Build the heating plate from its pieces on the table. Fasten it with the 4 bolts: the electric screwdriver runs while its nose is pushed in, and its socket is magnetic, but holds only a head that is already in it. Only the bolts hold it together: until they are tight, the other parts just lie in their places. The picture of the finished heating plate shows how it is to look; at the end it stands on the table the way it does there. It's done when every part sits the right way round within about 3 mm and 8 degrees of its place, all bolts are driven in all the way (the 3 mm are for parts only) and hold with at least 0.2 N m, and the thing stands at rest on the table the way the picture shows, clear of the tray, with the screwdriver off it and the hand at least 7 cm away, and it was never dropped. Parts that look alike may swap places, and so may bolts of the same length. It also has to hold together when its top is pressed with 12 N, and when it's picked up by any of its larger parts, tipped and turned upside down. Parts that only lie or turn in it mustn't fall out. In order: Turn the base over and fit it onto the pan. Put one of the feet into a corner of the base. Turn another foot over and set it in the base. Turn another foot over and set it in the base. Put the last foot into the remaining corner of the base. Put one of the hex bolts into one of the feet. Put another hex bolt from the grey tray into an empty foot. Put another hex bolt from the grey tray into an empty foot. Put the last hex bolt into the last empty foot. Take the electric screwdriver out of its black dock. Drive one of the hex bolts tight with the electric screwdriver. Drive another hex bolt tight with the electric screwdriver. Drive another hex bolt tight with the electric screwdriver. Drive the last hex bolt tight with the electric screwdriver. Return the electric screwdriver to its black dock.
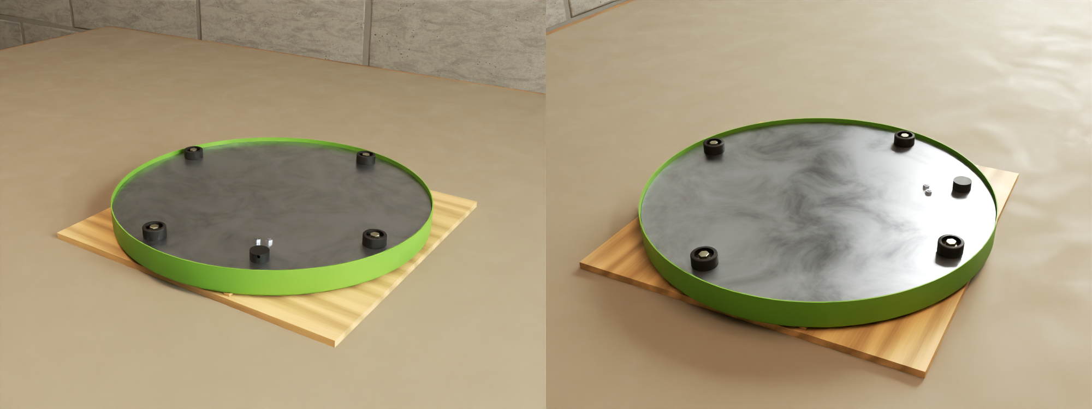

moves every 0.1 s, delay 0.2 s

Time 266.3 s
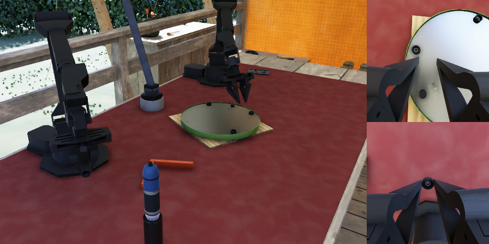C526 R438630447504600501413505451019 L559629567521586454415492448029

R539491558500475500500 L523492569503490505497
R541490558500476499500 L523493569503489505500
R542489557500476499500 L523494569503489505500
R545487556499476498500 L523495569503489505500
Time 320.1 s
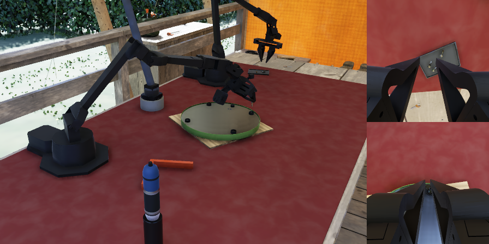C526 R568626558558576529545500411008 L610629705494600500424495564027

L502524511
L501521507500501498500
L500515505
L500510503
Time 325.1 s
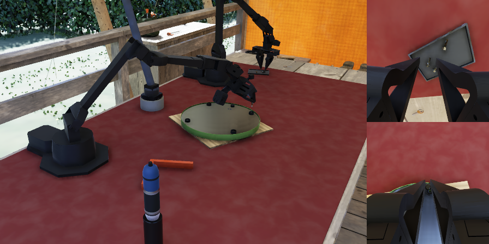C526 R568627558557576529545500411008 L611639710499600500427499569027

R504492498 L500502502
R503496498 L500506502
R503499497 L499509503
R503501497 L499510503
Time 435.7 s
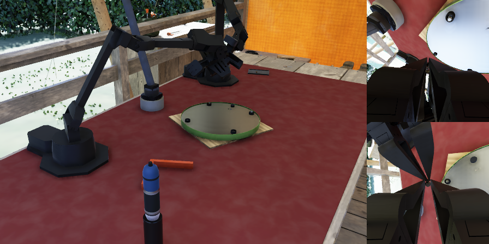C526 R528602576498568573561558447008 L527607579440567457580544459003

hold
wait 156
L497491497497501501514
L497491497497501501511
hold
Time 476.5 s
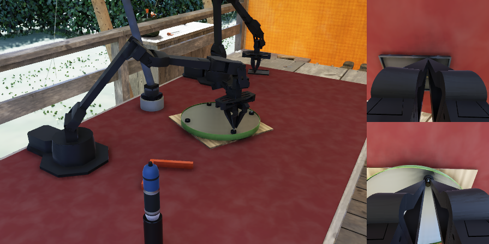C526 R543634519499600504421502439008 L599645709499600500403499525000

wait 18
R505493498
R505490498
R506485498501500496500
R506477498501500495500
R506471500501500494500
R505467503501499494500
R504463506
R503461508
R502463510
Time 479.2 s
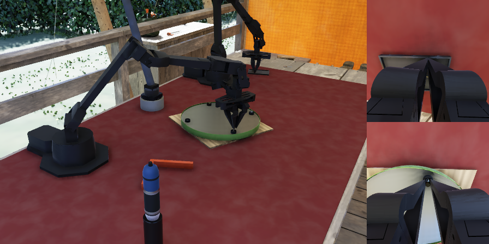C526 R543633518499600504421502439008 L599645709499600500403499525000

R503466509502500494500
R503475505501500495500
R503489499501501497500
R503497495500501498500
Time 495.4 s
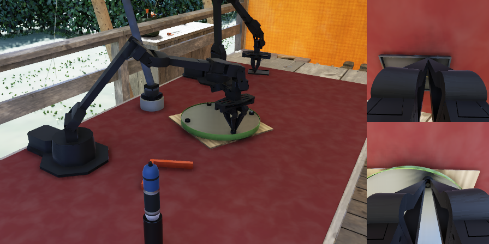C526 R543636518500600504421502439008 L599645709499600499403499524000

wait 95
L502499500500500499514
hold
hold
hold
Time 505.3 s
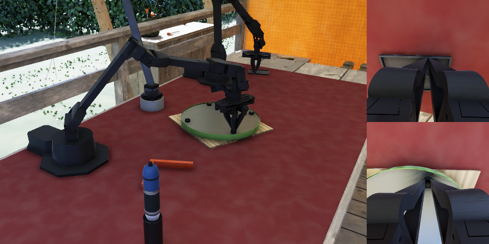C526 R543636518500600504421502439008 L600645709500600499403500524009

L500498501
L502494503501500499500
L504488504
L505482504502499498500
L507475504502498497504
L507473505502494497500
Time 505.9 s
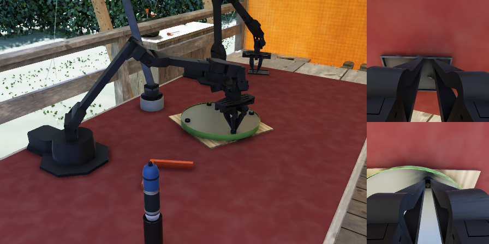C526 R543636518500600504421502439008 L599645709499600499403499525014

L507474505502490497500
L507477505501485497500
L507480505501480497500
L508483506501477497500
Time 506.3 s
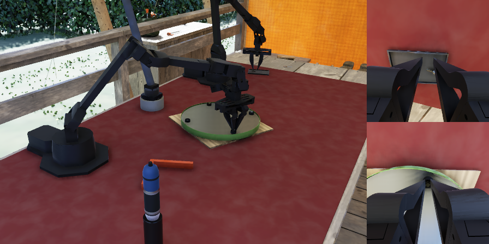C526 R543636518500600504421502439008 L599639709499600500402499518018

L508485507501475497505
L508486507502475497500
L508486507502475497503
L507486507502475497500
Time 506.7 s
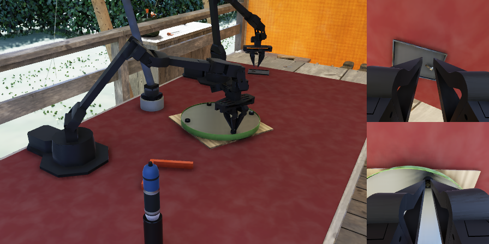C526 R543636518500600504421502439008 L600636710499600499400499493022

R501493502501500499500 L507486507501475497500
L507486507501475497500
L507486507501474497503
L508486507502474497500
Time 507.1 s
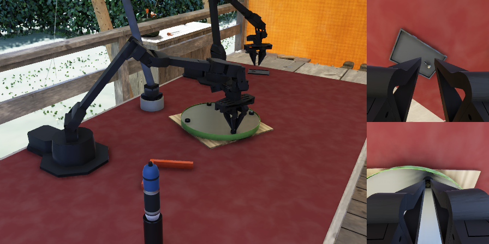C526 R543636518500600504421502439008 L601634711499600500406499466022

L508486507502474497500
L508485507502475496500
L507485507501475496500
L507485507501475497500
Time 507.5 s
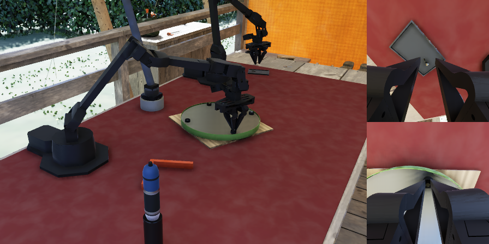C526 R543636518500600504421502439008 L601632712499600500419499441025

L507486507501474497504
L507488507501475498500
L506493507501477498500
L503501506501480499497
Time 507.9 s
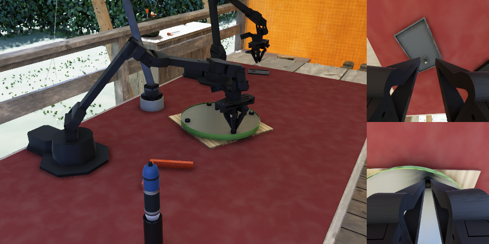C526 R543636518500600504421502439008 L602630713499600500439499421028

L501509506500484499500
L499517506
L497522506500494500500
L497522505
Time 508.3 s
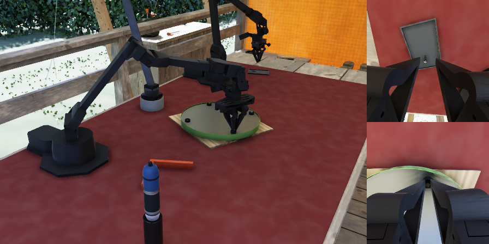C526 R543636518500600504421502439008 L603631714500600500456500410026

L499518504
L499512504
L499507503
hold
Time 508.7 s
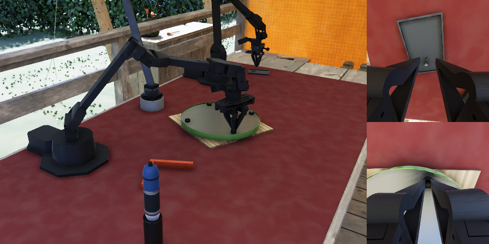C526 R543636518500600504421502439008 L602638715499600500459499409026

L500501502
hold
hold
hold
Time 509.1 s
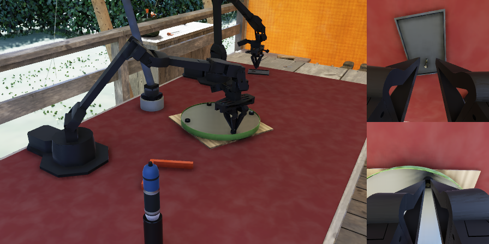C526 R543636518500600504421502439008 L602639715499600500459499409026

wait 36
L501499502501500499494
L501500502
L500501502
L500505502
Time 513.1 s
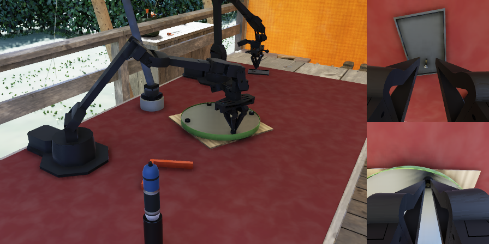C526 R543636518500600504421502439008 L602639715499600500459499409020

L499508503
L499510503
L498510504
L499510503
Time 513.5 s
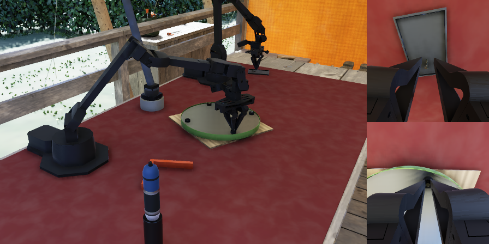C526 R543636518500600504421502439008 L601641715500600500459500409020

L499508503
L499506503
hold
hold
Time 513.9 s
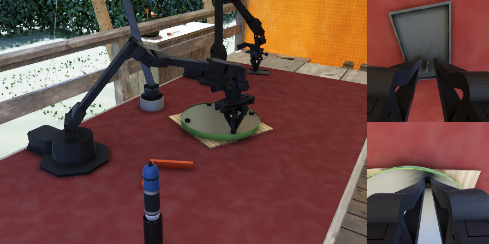C526 R543636518500600504421502439008 L601644716500600500459500409020

L500500502
L500500502500500500480
hold
hold
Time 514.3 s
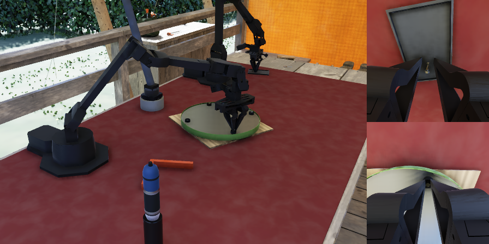C526 R543636518500600504421502439008 L601645716500600500459500409019

hold
hold
hold
hold
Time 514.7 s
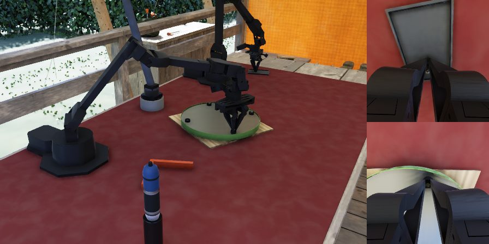C526 R543636518500600504421502439008 L601645716499600500459500409003

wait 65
R501493502500500499514
R501493502500500499510
hold
hold
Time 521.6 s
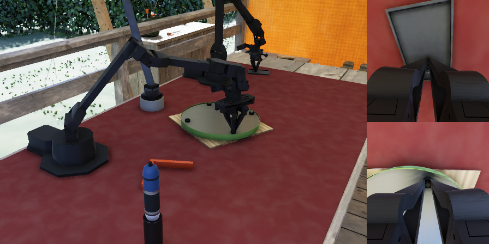C526 R543636518499600504421502439018 L601645716499600500459500409003

R504486503501500497500 L502496503501500499500
R506476504501500495500 L504490504501500498500
R507466504502499493500 L506482503502500497500
R507458505 L506472501
R505452509501497491500 L505466496502499497500
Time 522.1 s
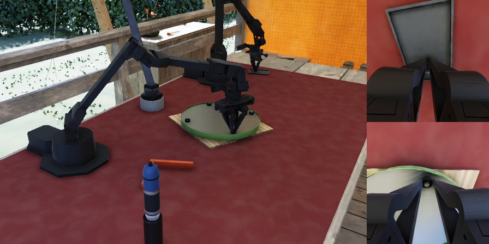C526 R543636518499600504421501439018 L601645716499600499459499409003

R502451514499495490500 L498466485500497498500
R498455523497492486500 L491470471499495500500
R495459534496488483500 L484474458497493501500
R493463541495486480505 L477479445496491502500
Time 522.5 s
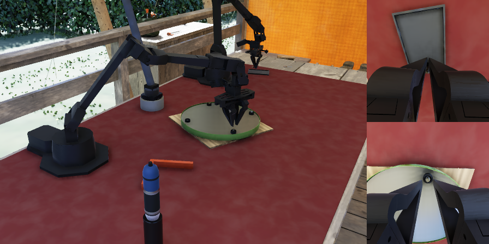C526 R543630519502600503422503438018 L600637714499600500461499408003

R493466545494485478500 L474481438496491502500
R493467545493484477500 L472482435496490502500
R493468544493484477497 L471483434495490502500
R493468543493484477500 L470484434495490503500
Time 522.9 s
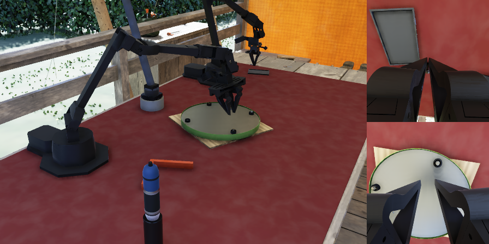C526 R540624531519598497433511427023 L593631697497600495472495404003

R493467543494484477500 L469485434495491503500
R493467543494484476500 L469486434495491503500
R492466544494484476500 L469486434495491503500
R492466544494484477500 L471484434494491502500
